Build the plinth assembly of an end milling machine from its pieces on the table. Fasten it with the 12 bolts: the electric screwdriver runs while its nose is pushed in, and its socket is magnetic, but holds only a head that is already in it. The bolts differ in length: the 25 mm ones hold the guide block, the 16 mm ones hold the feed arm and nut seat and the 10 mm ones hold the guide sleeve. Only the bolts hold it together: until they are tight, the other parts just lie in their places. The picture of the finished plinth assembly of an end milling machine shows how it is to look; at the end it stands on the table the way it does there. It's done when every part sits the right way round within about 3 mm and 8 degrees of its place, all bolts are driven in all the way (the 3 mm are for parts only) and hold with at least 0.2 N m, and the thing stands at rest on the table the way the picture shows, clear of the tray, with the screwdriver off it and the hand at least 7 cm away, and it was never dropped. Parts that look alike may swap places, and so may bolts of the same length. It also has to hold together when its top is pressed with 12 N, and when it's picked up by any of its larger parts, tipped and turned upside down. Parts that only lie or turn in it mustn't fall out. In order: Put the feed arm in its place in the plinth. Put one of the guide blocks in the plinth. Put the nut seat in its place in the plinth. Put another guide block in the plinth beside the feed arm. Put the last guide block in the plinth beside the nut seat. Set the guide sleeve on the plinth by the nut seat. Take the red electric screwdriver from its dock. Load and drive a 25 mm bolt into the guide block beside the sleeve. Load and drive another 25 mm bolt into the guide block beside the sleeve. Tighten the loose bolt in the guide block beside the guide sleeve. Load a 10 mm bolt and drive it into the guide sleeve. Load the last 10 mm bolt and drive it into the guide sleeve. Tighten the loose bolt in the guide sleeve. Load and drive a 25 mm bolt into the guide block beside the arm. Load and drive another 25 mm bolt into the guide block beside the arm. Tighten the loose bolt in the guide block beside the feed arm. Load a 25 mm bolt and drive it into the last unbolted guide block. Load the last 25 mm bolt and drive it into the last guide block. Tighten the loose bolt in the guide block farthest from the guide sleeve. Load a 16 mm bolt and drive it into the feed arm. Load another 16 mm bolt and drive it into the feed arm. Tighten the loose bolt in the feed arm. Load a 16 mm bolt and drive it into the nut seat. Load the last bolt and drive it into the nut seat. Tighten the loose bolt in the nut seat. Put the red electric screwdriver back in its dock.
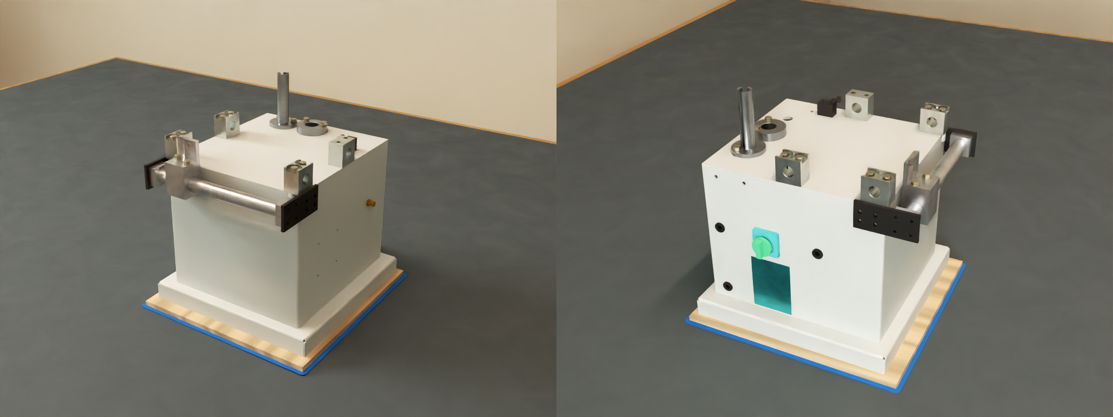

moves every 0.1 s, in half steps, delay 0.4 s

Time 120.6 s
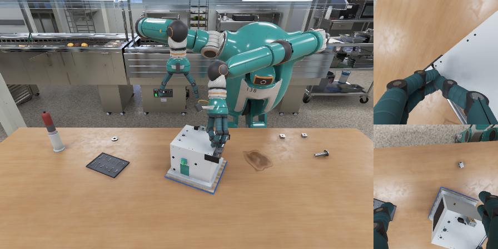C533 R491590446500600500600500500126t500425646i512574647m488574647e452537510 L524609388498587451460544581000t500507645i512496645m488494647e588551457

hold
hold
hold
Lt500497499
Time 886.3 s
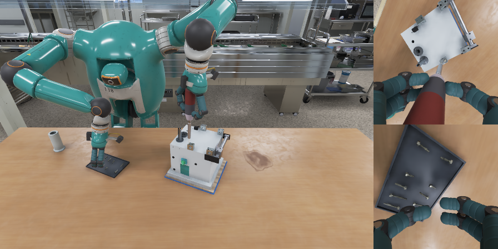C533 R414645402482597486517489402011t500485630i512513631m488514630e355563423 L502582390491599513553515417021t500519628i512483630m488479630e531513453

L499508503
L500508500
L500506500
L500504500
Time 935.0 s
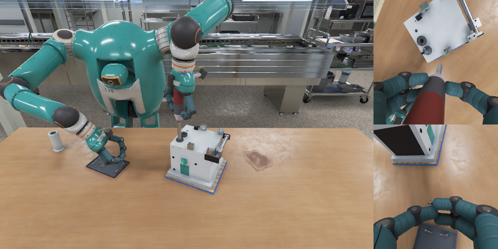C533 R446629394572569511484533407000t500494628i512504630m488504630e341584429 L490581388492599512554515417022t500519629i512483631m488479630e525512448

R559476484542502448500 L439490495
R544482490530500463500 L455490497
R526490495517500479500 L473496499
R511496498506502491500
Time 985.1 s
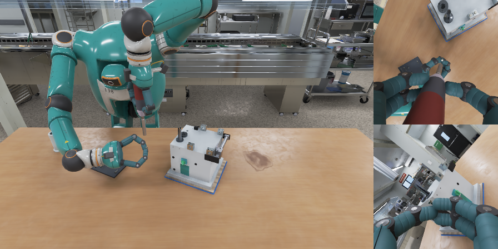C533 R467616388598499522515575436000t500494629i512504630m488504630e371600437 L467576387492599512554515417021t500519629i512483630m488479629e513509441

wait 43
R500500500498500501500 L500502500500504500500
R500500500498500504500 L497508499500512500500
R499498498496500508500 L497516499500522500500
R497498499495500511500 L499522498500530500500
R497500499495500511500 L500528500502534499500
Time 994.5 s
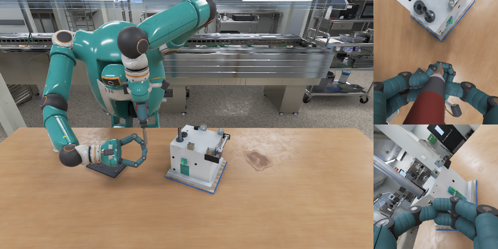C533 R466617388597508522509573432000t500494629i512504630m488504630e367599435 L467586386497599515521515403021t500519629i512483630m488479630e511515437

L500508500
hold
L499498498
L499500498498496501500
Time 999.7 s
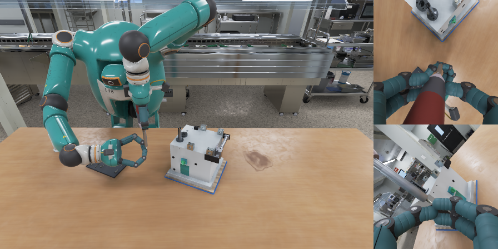C533 R466617388597508522509573432000t500494628i512504630m488504630e367599435 L466588386496599515526515405021t500519629i512483630m488479630e511514437

hold
hold
hold
hold
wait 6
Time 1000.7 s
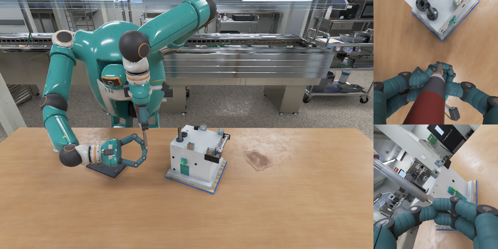C533 R466617388597508522509573432000t500494628i512504630m488504630e367599435 L466588386496599515526515405021t500519629i512483630m488479630e511514437

hold
hold
Lt500488493
hold
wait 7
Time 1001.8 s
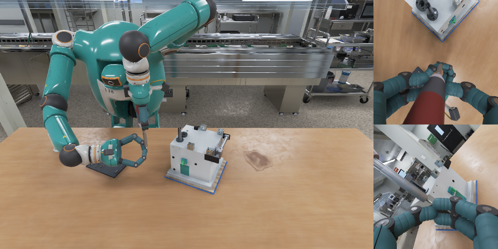C533 R466617388597508522509573432000t500494628i512504630m488504630e367599435 L466588386496599515526515405021t500519629i512483630m488479630e511514437

hold
hold
hold
hold
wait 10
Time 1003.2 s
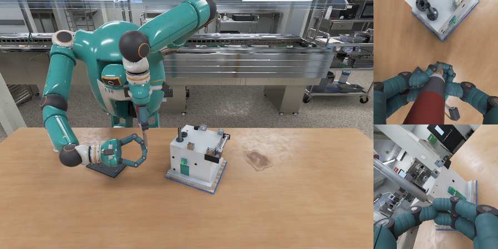C533 R466617388597508522509573432000t500494628i512504630m488504630e367599435 L466588386496599515526515405021t500519629i512483630m488479630e511514437

Lm500510495
Rt500499500i500502500m500502500 L500494500
R500502500t500496501i500504501m500504501 L501490502
Rt500486503i500514501m500514501 L503484505500498500500
Rt500494501i500506501m500506501 L511484509500494500500
Rt500489500i500511500m500511500 L530486516500488500500
R500502500t500498499i500503500m500503500 L551492526500482500500
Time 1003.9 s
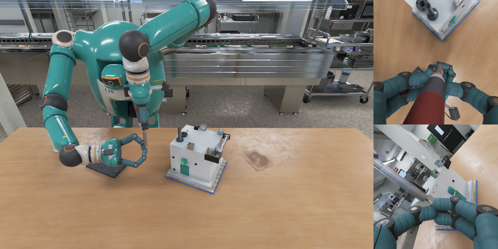C533 R466617388597509522509573432000t500493629i512506630m488506630e367599435 L467587386496599515526515405021t500519629i512483630m488479630e511514438

R493504497t500490501i500511500m500510500 L569496535500474500500
R485504496498500501500t500498500i500503500m500503500 L578498541500472500500
R468508500494498509500t500497500i500504500m500504500 L572500539500474500500
R452514508488498518500t500506499i500495499m500494499 L559506535500478500500
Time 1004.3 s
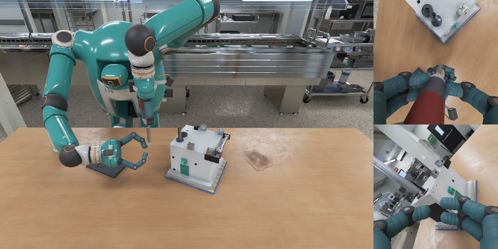C533 R466617387597508522509573432015t500483630i512515631m488515631e367599435 L471584389495599514532515406021t500519629i512483630m488479630e515513440

R435520522478496536500i500495500 L540512524503486501500
R425526538468494553500i500495500 L524516515502494499500
R420528546464490561500t500500499i500499499m500499499 L513514508e506500508
R418530550463486563500t500504497i500496498m500497498e413418481 L506510506500500500500
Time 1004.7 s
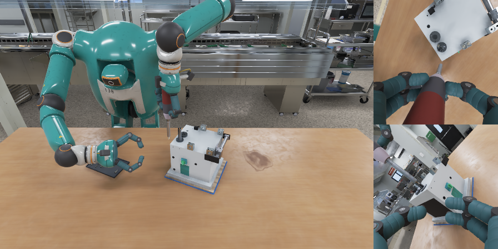C533 R462619387597514522506571430025t500479630i512521631m488521631e364599435 L486585397492599513550515414021t500519629i512483630m488479630e528512451

R421526551462482566500t500508495i500493496m500494497 L503502501e499496503
R421548558467480570500t500509496i500493497m500493497e458424473
R427510546465476567500i500495498m500494498 Le496486508
R424548563475476570500t500495504i500503503m500503503e506442469
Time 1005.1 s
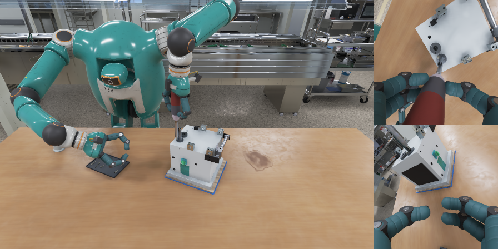C533 R443624396579559517485546412014t500484628i512516630m488515630e338585433 L491587400492599512553514417021t500519629i512483630m488479630e534513456

R428512543471474568500 Le496482508
R422554557482476570500m500505503e540474471
R442520532480476559500 Le496484508
R453546538490482550500
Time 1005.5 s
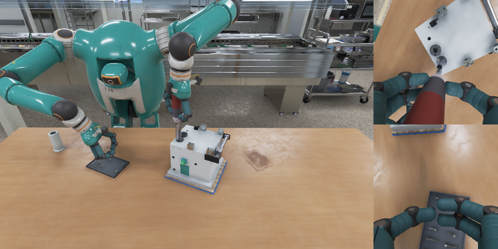C533 R425632407539592506484514402001t500491625i512510628m488509628e333567429 L491586400491599511553514417021t500519629i512483630m488479630e534514456

R478518514493488529500
R489520509499494513500
hold
hold
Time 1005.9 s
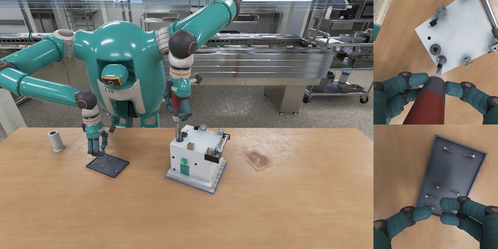C533 R410642416495600497497497400011t500485629i512513630m488513630e342562424 L492588400492599512553515417021t500519629i512483630m488479630e534514456

hold
hold
hold
hold
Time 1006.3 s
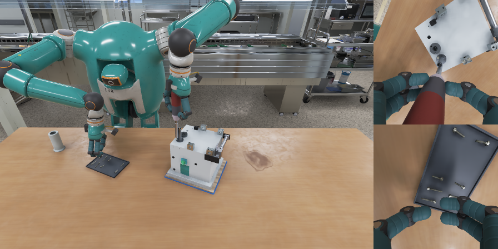C533 R409645418489599496499496400011t500485629i512514630m488514630e344563424 L492588400492599513553515417021t500519629i512483630m488479630e533513456

hold
hold
hold
hold
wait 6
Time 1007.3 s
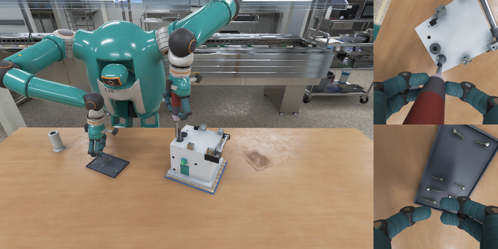C533 R409645418489599496499496400011t500485629i512514630m488514630e344563424 L492588400492599513553515417021t500519629i512483630m488479630e533514456

hold
hold
hold
hold
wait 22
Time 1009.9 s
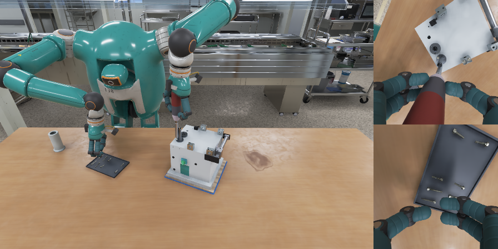C533 R409645418489599496499496400011t500485629i512514630m488514630e344563424 L492588400492599513553515417021t500519629i512483630m488479630e533514456

Lt500489494
hold
hold
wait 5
L499500503
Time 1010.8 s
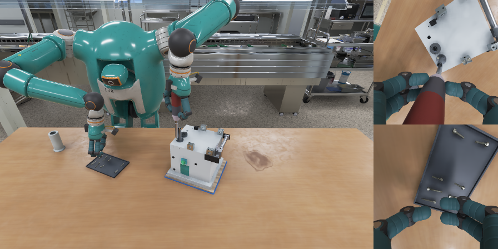C533 R409645418489599496499496400011t500485629i512514630m488514630e344563424 L492588400492599513553515417021t500519629i512483630m488479630e533514456

L502502506499500498500
L502502503
L501502502
L498502501
L498502501
L500504500
L500504500
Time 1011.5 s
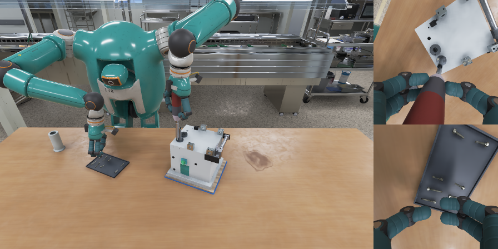C533 R409645418489599496499496400011t500485629i512514630m488514630e344563424 L492589401493599512554514417021t500519629i512483630m488479630e534514456

L502506499
L502508499
hold
R500500500 L498502501
hold
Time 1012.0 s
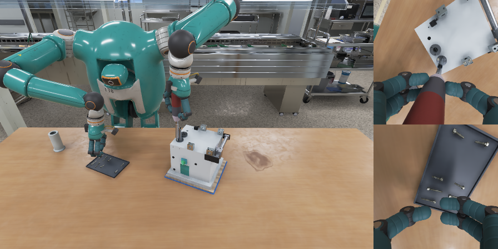C533 R409645418489599496499496400011t500485629i512514630m488514630e344563424 L492590401493599512554514417021t500519629i512483630m488479630e534514456

L498500504
L498500501
L499500498
L502500496
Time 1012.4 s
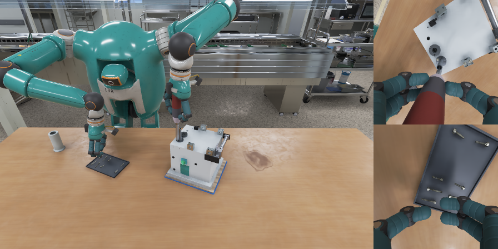C533 R409645418489599496499496400011t500485629i512514630m488514630e344563424 L492591401493599512554514417021t500519629i512483630m488479630e534514456

L503500498
hold
L499500503
hold
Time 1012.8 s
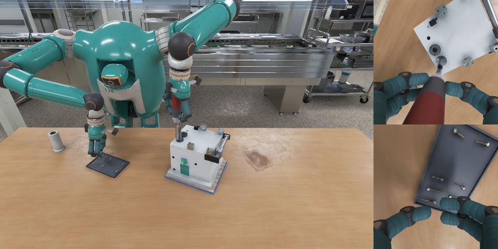C533 R409645418489599496499496400011t500485629i512514630m488514630e344563424 L492591401493599512554514417021t500519629i512483630m488479630e534514455

L497500502
L498500501
L500500500
hold
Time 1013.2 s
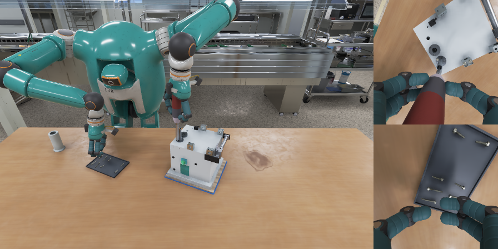C533 R409645418489599496499496400011t500485629i512514630m488514630e344563424 L492591401493599512554514417021t500519629i512483630m488479630e534514456

hold
hold
hold
hold
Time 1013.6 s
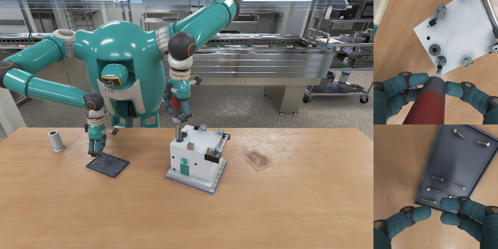C533 R409645418489599496499496400011t500485629i512514630m488514630e344563424 L492591401493599512554514417021t500519629i512483630m488479630e534514456

hold
hold
hold
hold
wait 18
